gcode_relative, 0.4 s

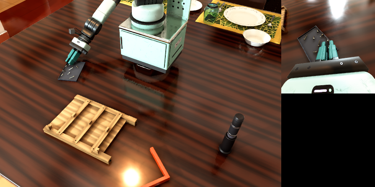R 214 -368 21, 82 -15 -55, -18 -98 0, 12. Camera 919 451 813, -61 -34 -71, -49 87 0

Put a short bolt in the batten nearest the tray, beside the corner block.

G91 G1 X-0.2 Y-0.5 Z-0.3 A0.0 B0.0 C0.0 S0.0
